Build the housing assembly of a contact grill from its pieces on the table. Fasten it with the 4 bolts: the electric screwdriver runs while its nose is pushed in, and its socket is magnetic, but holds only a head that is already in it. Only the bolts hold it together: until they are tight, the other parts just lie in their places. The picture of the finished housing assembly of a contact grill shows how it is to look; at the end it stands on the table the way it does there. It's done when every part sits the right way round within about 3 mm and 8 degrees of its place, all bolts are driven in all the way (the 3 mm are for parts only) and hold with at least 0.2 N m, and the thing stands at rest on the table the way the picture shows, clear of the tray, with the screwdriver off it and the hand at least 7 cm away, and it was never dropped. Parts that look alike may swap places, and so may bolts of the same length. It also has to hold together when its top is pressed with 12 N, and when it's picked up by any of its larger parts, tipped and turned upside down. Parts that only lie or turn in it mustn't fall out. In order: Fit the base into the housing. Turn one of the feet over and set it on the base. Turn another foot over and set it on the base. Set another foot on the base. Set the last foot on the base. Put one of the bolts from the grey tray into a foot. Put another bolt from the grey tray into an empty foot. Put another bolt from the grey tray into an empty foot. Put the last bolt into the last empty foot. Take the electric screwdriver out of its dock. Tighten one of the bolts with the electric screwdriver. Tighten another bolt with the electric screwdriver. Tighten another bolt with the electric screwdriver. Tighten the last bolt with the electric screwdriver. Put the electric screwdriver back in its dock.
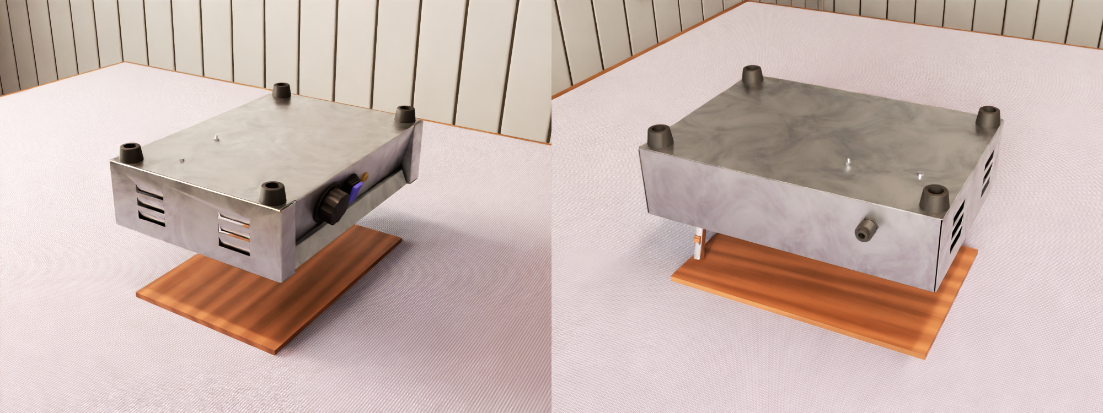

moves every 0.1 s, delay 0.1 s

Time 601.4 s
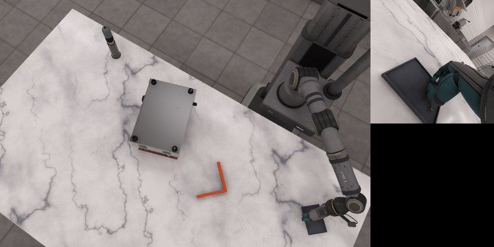C572 R630828255492600498404492473000t515530589i515549590m505536560e632765338

R499499500
Rt500502500i500498500m500500497
hold
Rt500502500i500498500m500500498
Rm500501498
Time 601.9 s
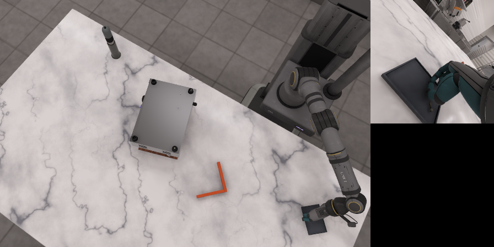C572 R630828255492600498404492473000t515533589i516546590m505537556e632765338

hold
Rt500498501i500501501m500500501
R499500501m500499504
R499501501i500502501m500499505
R499502501m500500506
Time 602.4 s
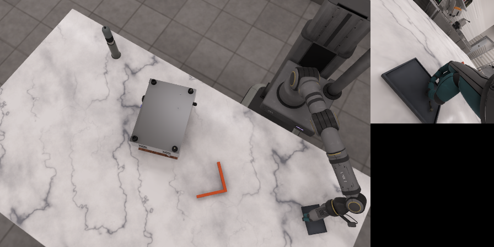C572 R630828255492600498404492473000t515533590i516546591m505537555e632765338

Ri499502501
R499503500t500499501i499503501
R499502500m500500502
Rt500504501i500497501
hold
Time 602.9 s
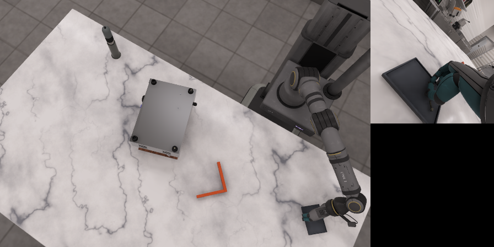C572 R630828255492600498404491473000t515532590i516547591m505536562e632765338

hold
R499502501t500500499i500500499
Rt501502498i501497498m500500498
Rm500500497
hold
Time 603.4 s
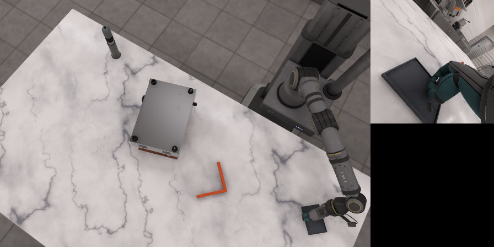C572 R630828255492600498404491473000t515534590i516545591m505536561e632765338

R499501500t500503499m500500497
Rm500500497
hold
Rm500500497
Re516494504
hold
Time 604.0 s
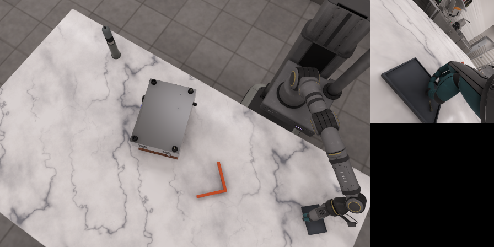C572 R630828255492600498404492473000t515534590i516545591m505536557e632765338

R500499500m500501498
R499496501
R499493501
R499491501
R499493500
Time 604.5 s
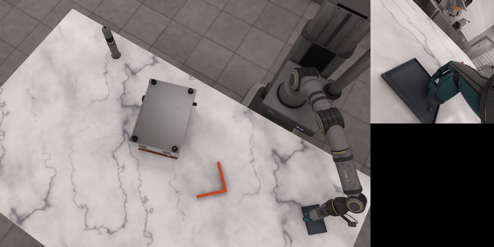C572 R630827255492600498404492473000t515534590i516545591m505537554e636763339

hold
hold
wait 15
Ri500497498
hold
hold
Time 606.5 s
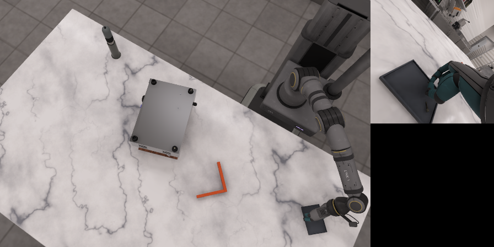C572 R630825255492600498404492473000t515534590i516545591m505537554e636762339

hold
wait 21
Rt501502499
hold
hold
hold
